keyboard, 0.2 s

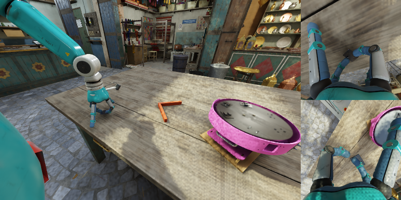R 352 33 17, -9 99 4, 63 3 78, 10, tips 0 -12 111, 96 0 109, 0 11 111, -96 0 108. L -215 297 363, 3 100 -2, 99 -3 -16, 17, tips 0 16 112, 88 0 116, 0 -14 111, -84 0 118. Base. Head 38 32. Camera 320, 0 53 85, 100 0 0

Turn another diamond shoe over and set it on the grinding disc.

R> a12 f4 w18 i5 q6 j8 z4 middle 0 2 0 L> d27 r21 s12 k5 q7 l4 x15
